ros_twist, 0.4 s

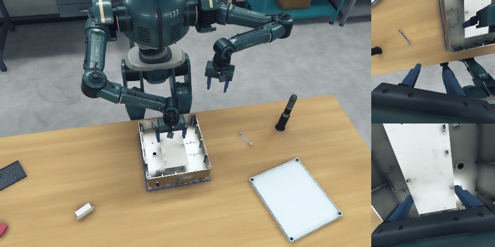R 418 -1 842, 0 0 -100, 1 -100 0, 103. L 324 213 1024, 0 0 -100, -42 -91 -1, 60. Base. Camera 1215 -150 1978, -60 16 -79, 20 98 4

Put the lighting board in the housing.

right_twist: {linear: {x: 0.000, y: 0.001, z: -0.035}, angular: {x: 0.00, y: 0.00, z: 0.00}}
right_gripper: {position: 0.093}
left_twist: {linear: {x: 0.000, y: 0.000, z: 0.000}, angular: {x: 0.00, y: 0.00, z: 0.00}}
left_gripper: {position: 0.060}
cmd_vel: {linear: {x: 0.000, y: 0.000}, angular: {z: 0.000}}
